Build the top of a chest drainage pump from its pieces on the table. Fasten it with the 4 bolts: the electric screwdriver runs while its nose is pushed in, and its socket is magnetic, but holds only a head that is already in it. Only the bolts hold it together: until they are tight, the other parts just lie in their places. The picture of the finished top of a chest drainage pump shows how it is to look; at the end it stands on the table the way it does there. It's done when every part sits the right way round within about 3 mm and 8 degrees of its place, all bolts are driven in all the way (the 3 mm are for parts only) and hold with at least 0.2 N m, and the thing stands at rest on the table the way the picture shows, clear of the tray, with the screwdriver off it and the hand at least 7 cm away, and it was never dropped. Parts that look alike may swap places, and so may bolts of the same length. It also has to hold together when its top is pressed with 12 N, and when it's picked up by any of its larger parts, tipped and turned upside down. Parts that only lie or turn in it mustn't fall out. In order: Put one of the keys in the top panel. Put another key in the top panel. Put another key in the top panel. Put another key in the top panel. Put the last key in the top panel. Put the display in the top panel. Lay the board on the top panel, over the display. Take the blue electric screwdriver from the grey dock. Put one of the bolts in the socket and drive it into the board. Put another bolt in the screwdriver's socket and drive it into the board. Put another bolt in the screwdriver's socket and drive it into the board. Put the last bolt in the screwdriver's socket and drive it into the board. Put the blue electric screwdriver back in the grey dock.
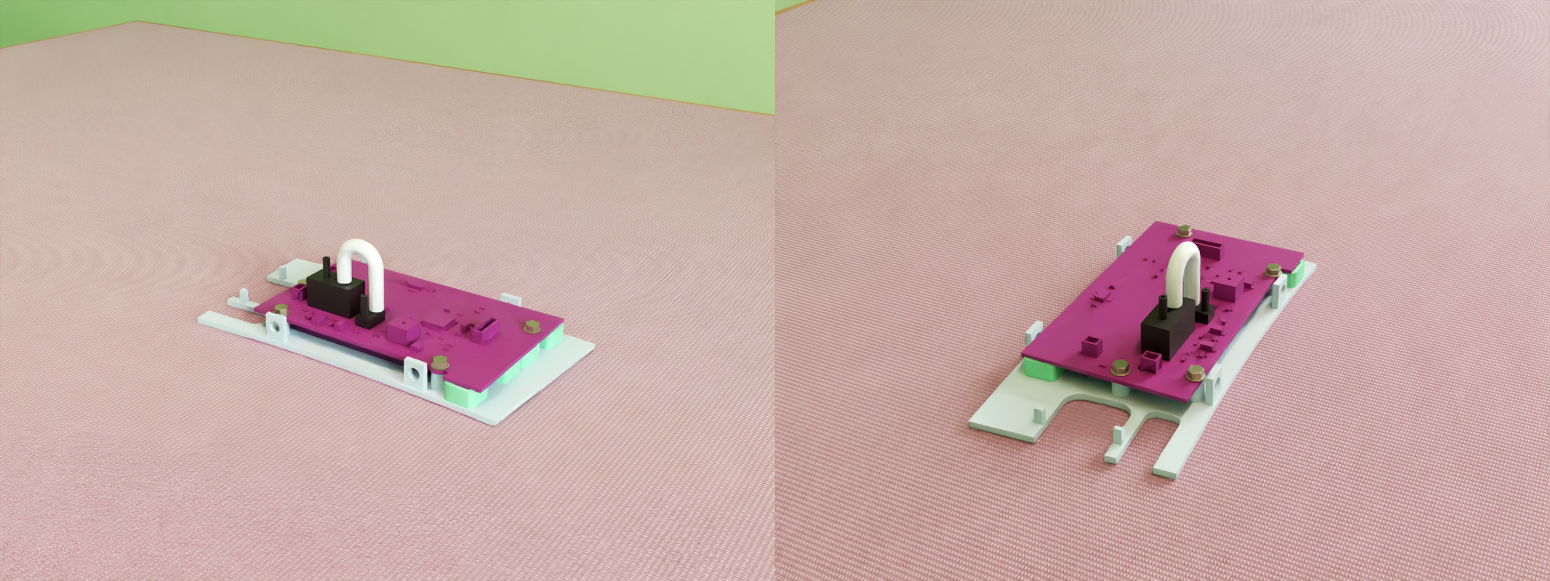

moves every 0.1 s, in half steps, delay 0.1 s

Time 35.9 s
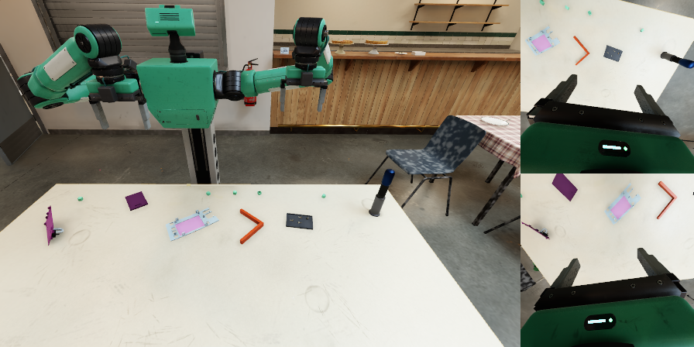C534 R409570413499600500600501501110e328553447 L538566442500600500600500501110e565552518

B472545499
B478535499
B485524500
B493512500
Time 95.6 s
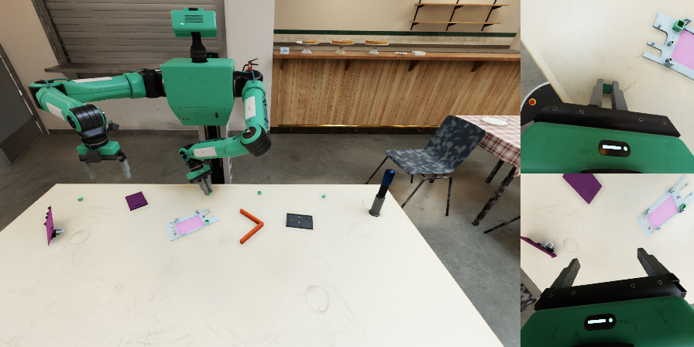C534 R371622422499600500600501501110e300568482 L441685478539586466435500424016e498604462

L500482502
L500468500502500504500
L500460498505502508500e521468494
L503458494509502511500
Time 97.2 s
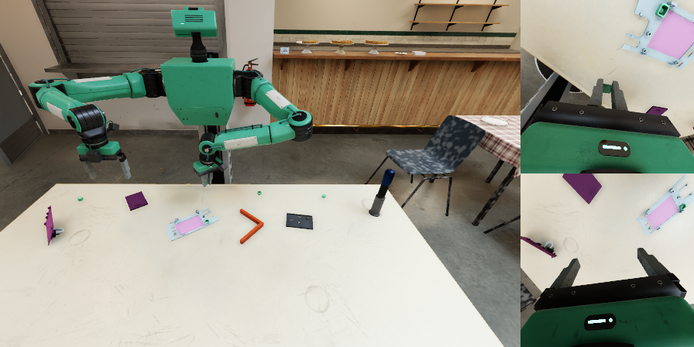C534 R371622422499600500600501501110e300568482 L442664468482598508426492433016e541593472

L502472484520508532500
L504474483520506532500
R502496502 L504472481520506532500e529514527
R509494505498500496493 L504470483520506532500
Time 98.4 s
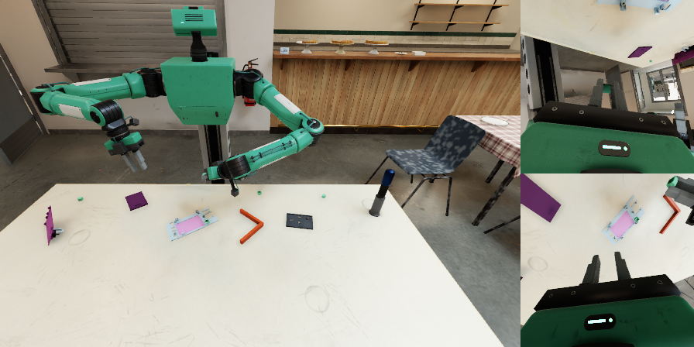C534 R394622435529595492596470500028e297573485 L445645455429553547432467434016e556606488

R597500556492504463500 L504468481516504532500
R597500556492502463500 L504466481516502532500
R596502552492500463500 L506466479516502534500
R598502549492502463500 L508466481516502532500
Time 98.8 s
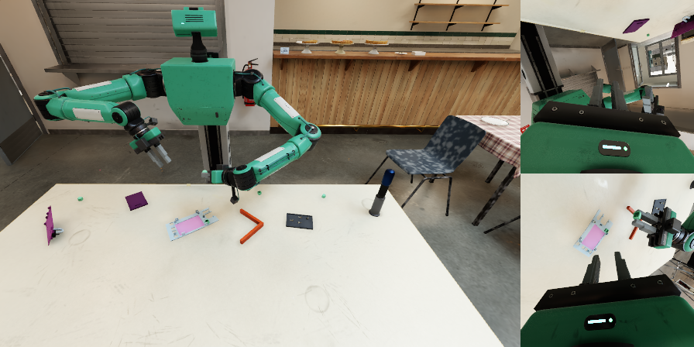C534 R414622446553584485585447501028e297579485 L446638451421528554439460431016e554612488

R598502549492502463500 L506468483515502528500e474540501
R594502546492502465500 L504474485511502523500e472540505
R582504533493502471500 L503484492508500517500
R567508519496500478500 L502490496505500509500e484522504
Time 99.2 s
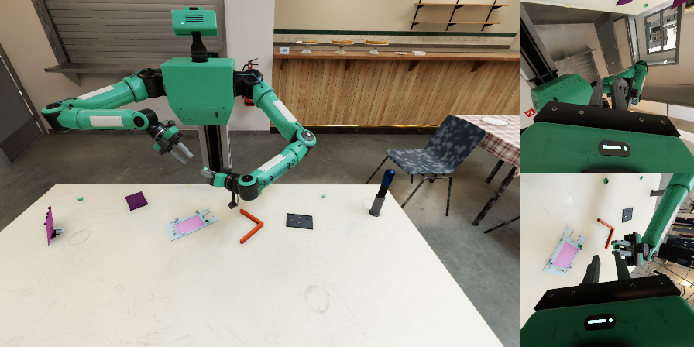C534 R434623455571567480569428503028e302590482 L447632447418508557447455428016e549620490

R551514504496500486500
R534514494497500492500
R521512492
R511508493500500498500
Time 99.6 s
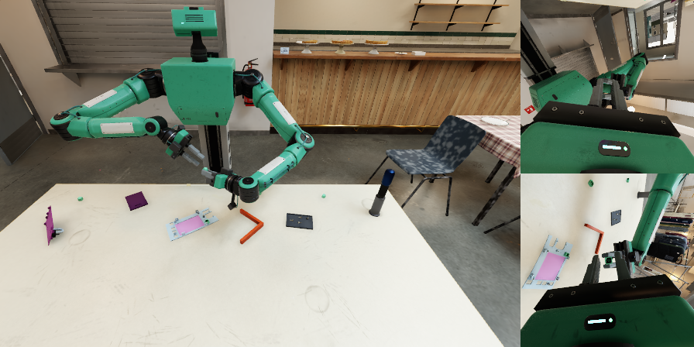C534 R443626455577560478562422504028e308598479 L447632446418504557448455428016e548623490

hold
hold
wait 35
R502500502
R504502498e506494495
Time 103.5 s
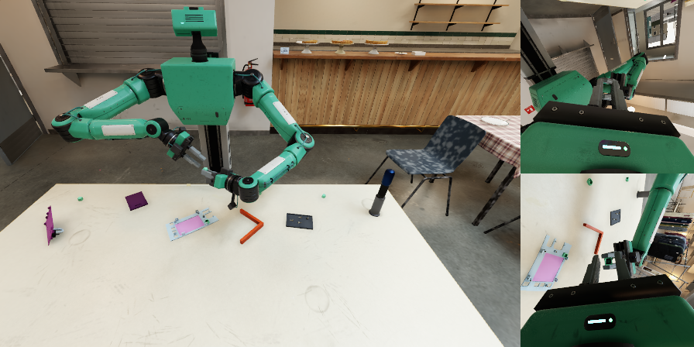C534 R444627454577560478562422504028e310599478 L447632446418504557448455428016e548623490

R507504491
R512506485
R516512484
R516512484
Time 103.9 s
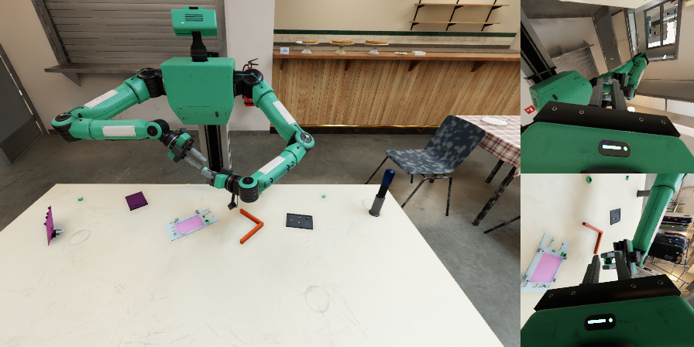C534 R446628452577560478562422504028e311599477 L447632446418504557448455428016e548622490

R513508488
R508502495
R502500500
hold
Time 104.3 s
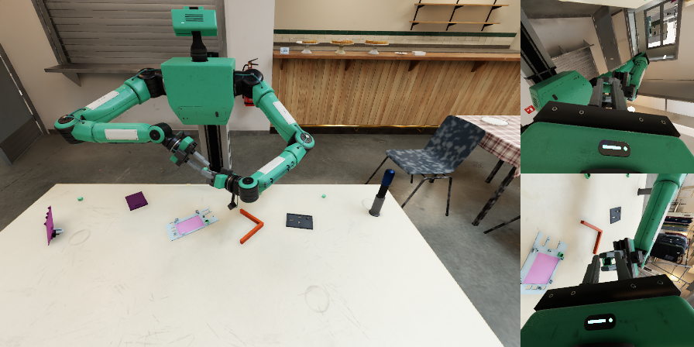C534 R449630449577560479562422504028e314600476 L447632446418504557448455428016e548622490

R498500502500502498472
hold
R498498502500500500500
hold
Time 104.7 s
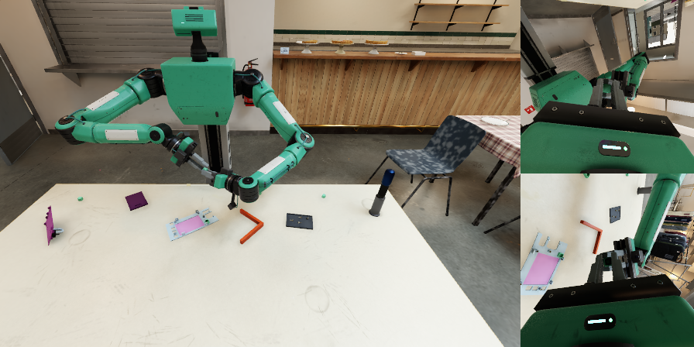C534 R448630449577559478561421504016e314601476 L447632447418505557448455428016e548622490

hold
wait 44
L500498502500500500515
L500498502500500500512
R500498502
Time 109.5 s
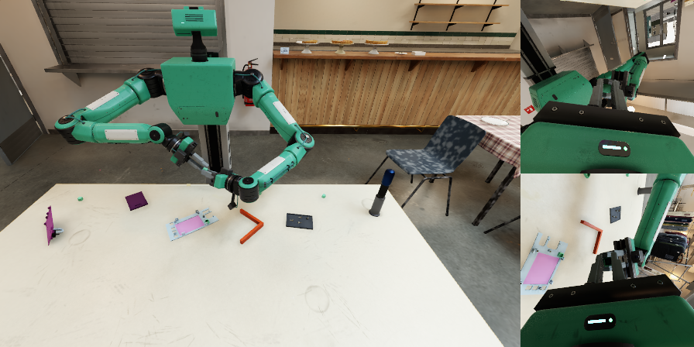C534 R448630449577560478562421504016e314600476 L447632446418504557448455427024e548623490

hold
R498498502
R496498504 L502502500e492512499
R493498507502500500500 L507506493e486520500
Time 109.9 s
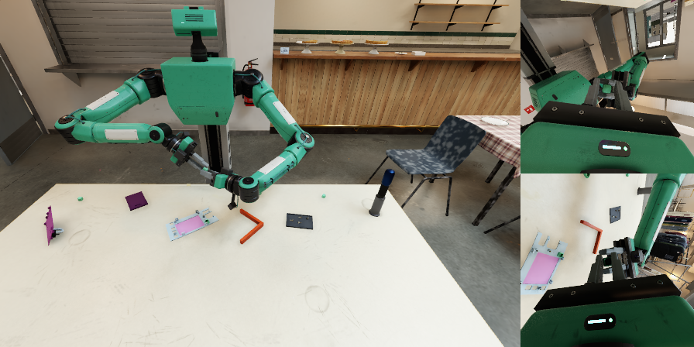C534 R448630449577560478562421504016e314600476 L448632446418504557448455427028e548623490

R487500508504502502500 L516512484
R481506506508504501500 L525510475
R474516501516506502500 L529502471
R467526494523508505500 L529492473498500496500
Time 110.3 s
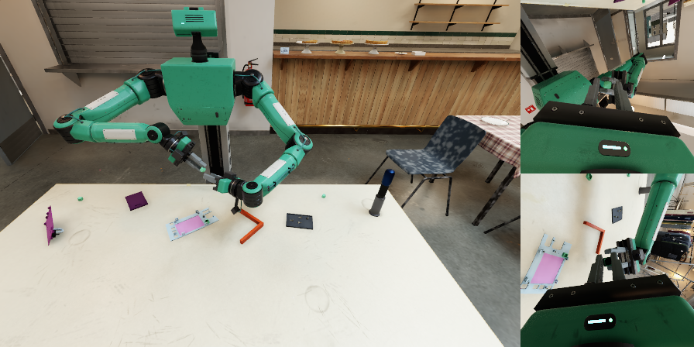C534 R445631450577561479562422499016e312600477 L452634442418504557448455427028e546625490

R462534486529510507500 L526488483493500493500
R464542482531512509500 L526490497488500487500
R466544480533514510500 L523498511486498481500
R468542479533514510500e500496498 L525508521481496476500
